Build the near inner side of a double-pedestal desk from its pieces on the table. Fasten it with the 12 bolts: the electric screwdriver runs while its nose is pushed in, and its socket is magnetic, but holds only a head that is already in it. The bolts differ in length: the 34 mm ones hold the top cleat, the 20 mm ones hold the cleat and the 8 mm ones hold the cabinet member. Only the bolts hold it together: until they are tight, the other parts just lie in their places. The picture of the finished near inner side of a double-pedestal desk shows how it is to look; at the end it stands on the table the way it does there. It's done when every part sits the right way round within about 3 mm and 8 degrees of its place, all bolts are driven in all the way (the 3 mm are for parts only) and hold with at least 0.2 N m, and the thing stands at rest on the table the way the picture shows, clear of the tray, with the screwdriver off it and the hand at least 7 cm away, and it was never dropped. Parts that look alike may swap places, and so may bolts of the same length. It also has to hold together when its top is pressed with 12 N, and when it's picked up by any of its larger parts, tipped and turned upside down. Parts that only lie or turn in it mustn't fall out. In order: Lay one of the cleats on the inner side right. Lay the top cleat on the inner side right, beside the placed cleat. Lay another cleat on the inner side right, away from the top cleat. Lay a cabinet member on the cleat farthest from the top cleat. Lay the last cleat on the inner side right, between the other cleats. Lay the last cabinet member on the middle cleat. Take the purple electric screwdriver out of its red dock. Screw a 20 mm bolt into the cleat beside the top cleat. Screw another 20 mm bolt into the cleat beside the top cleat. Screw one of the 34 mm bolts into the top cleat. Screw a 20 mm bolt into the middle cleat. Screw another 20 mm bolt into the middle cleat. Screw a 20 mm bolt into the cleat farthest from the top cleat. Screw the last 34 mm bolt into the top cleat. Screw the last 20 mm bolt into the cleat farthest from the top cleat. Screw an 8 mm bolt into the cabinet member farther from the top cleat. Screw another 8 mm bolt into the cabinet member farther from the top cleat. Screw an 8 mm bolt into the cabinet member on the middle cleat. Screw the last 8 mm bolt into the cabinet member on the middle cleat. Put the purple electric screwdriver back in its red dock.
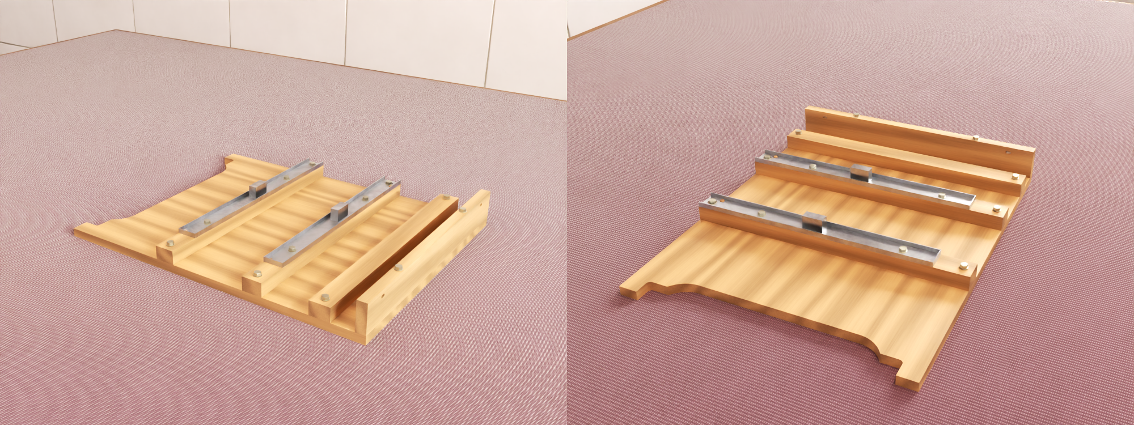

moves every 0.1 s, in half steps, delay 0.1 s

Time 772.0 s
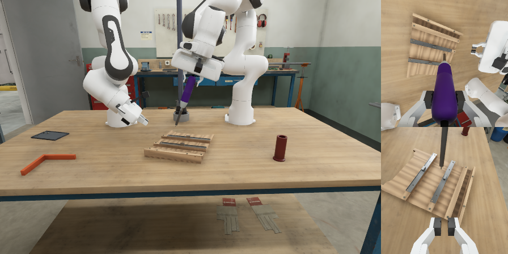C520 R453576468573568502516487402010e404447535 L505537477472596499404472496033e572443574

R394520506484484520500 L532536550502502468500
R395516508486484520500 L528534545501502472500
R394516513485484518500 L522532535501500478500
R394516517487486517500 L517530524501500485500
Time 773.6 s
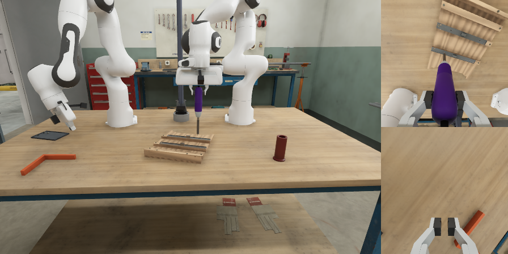C520 R368588485536593500565475428010e389446541 L513549489499600501400499497033e570443578

R402514546493484517500
R402514548495482516500
R405514549496482518500
R408512553496480518500
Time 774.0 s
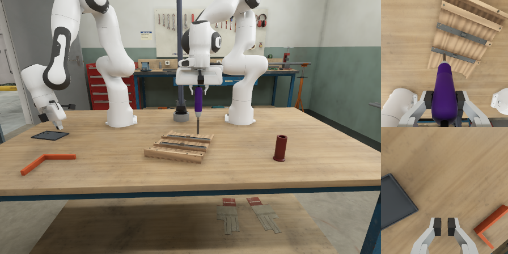C520 R345591496524597499578480440010e382447541 L513549489499600501400499497033e570443578

R413514559494480521500
R414518565496480520500
R418520564496478520500
R421524559496478520500
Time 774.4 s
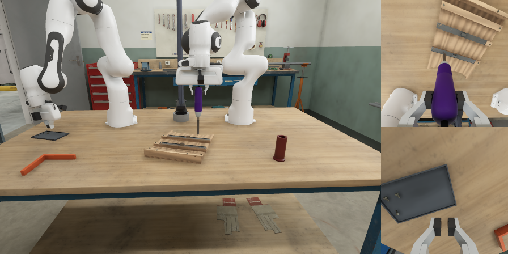C520 R327594509511599499588489453010e375449541 L513549489499600501400499497033e570443578

R438528549498482518500e454520495
R457530536501488515500
R475524521
R490518508499498504500
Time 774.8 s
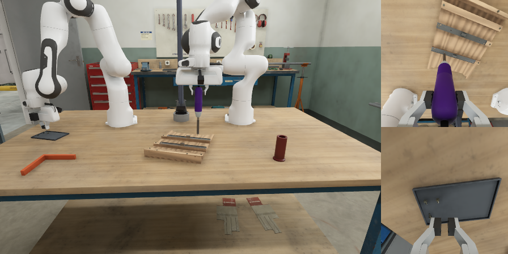C520 R316599517501600498593498464010e368452540 L513549489499600501400499497033e570443578

R496510501
hold
hold
hold
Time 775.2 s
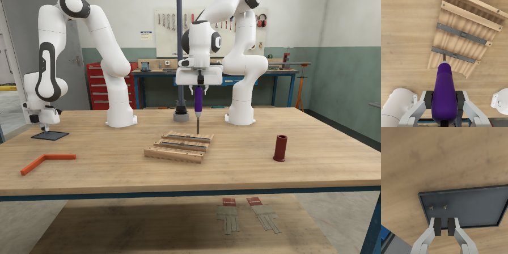C520 R315601519499600498594500465010e365454539 L513549489499600501400499497033e570443578

hold
hold
hold
hold
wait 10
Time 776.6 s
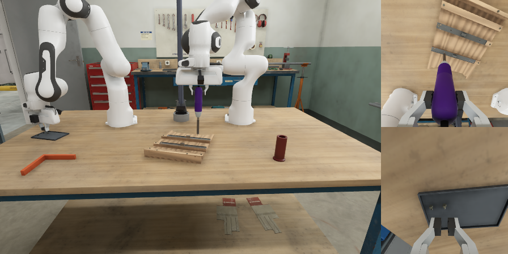C520 R315601519499600498594500465010e365454539 L513549489499600501400499497033e570443578

hold
hold
hold
hold
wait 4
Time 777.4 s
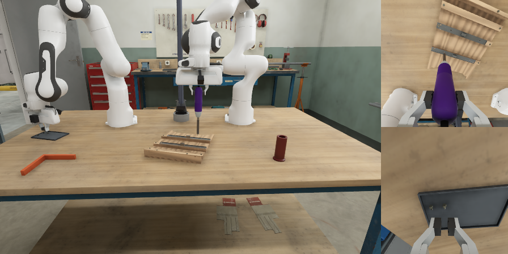C520 R315601519499600498594500465010e365454539 L513549489499600501400499497033e570443578

hold
hold
hold
hold
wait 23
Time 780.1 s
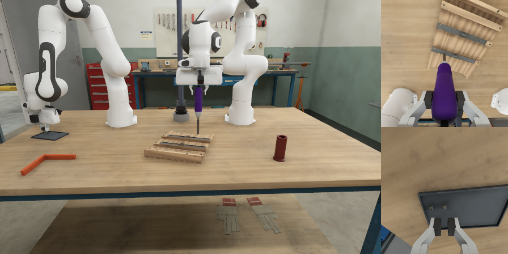C520 R315601519499600498594500465010e365454539 L513549489499600501400499497033e570443578

hold
hold
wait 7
R500502500
R500504500 L500500500
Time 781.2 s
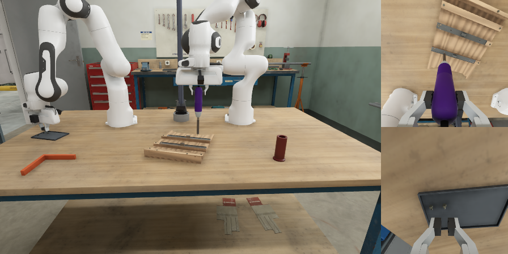C520 R315601518499600498594500465010e365454539 L513549489499600501400499497033e570443578

R500508500502498499500 L502504499
R500512500502496499500 L502508499
R503514501 L501510497
R501516502501498502500 L502510499
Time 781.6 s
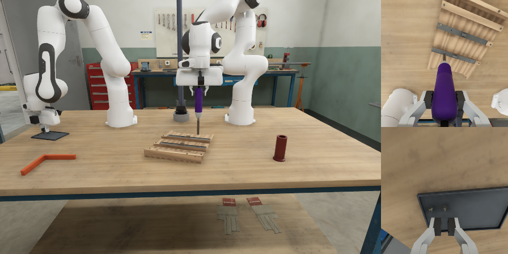C520 R315603519500600499594500467010e363456538 L513551489499600501400499497033e570443577

R500516500 L502510499
R500514500500498500500 L500508500
R500508500 L500508500
L500506500
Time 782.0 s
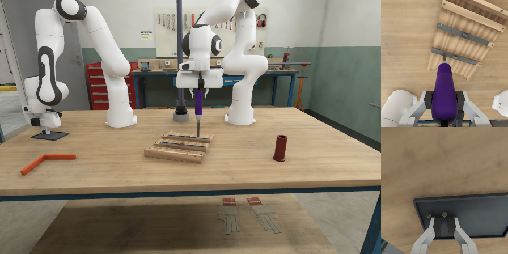C520 R315606519499600499595500467010e361457537 L513553489499600501400499497033e569443576

R500502500 L500504500
L500502500
R500502500500500500503
R500500500500500500503
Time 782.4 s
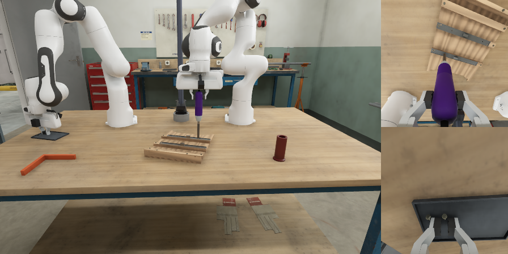C520 R315607519499600499595500468010e360458537 L513554489499600501400499497033e569443575

R500500500500500500503
R500500500500500500494
hold
hold
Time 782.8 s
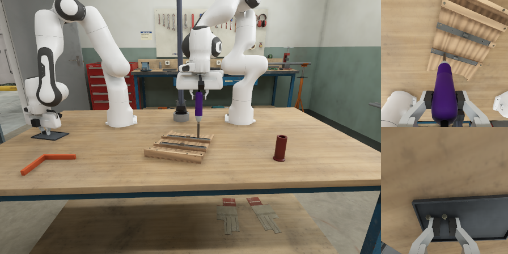C520 R315607519499600499595500468012e360458537 L513554489499600501400499497033e569443575

hold
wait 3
R501500502
hold
R501500504
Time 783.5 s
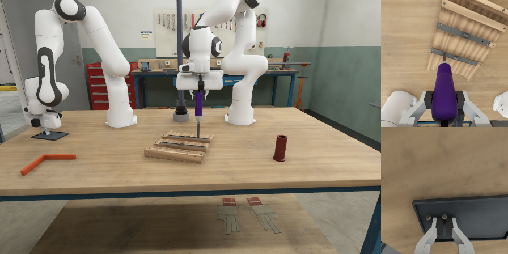C520 R315607519499600499595500468004e360458537 L513554489499600501400499497033e569443575

hold
R501500502500500500495
hold
hold
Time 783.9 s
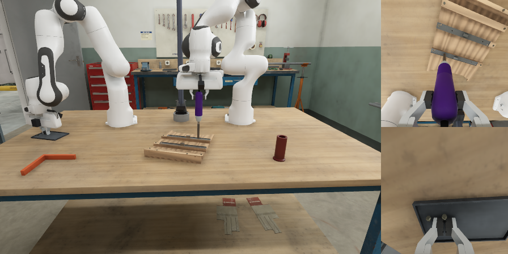C520 R315607519499600499595500468002e360458537 L513554489499600501400499497033e569443575

hold
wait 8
Re491500516 Le510498492
hold
hold
